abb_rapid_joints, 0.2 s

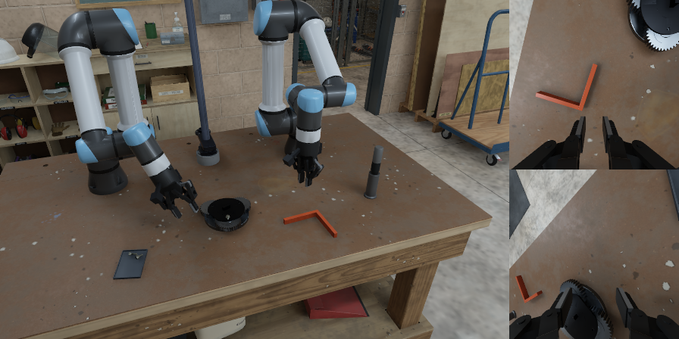R joints 6 1 138 160 70 39, 473 -163 113, 29 37 -88, -43 -77 -46, 61. L joints 6 0 120 120 90 118, 483 240 152, 0 0 -100, -93 -37 0, 24. Camera 1419 -227 825, -81 25 -52, 30 95 -1
T_ROB_R: MoveAbsJ [5.7,1.2,138.3,159.7,70.4,39.4], vmax, fine, tool0;
T_ROB_R: g_MoveTo 60.6;
T_ROB_L: MoveAbsJ [6.1,-0.1,120.0,119.9,90.0,117.9], vmax, fine, tool0;
T_ROB_L: g_MoveTo 24.2;

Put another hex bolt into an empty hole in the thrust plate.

T_ROB_R: MoveAbsJ [-0.1,0.4,138.3,154.5,65.9,40.7], vmax, fine, tool0;
T_ROB_L: MoveAbsJ [6.1,-0.1,120.0,119.9,90.1,117.9], vmax, fine, tool0;
